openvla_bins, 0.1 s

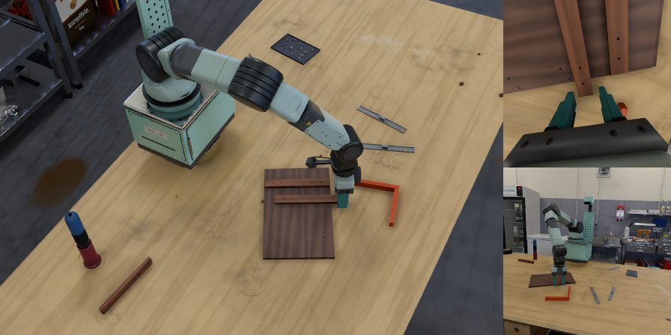R 253 81 1789, 6 64 77, 3 -77 64, 44. Camera 1465, -6 -64 -77

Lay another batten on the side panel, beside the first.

118 128 128 128 128 128 120
